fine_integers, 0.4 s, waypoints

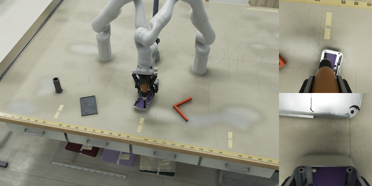R 371 27 30, 18 -2 -98, 12 99 0, 79. L 483 39 219, 0 0 -100, 9 -100 0, 36. Camera 1592 259 1328, -68 -15 -72, -21 98 -1
37124,2650,3004,1835,29588,-142,7926,48318,3887,21878,-31365,-1369,-54,3604

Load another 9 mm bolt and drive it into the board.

37017,2631,2248,1799,29630,-126,6999,48325,3973,21658,-31366,-1373,-46,49
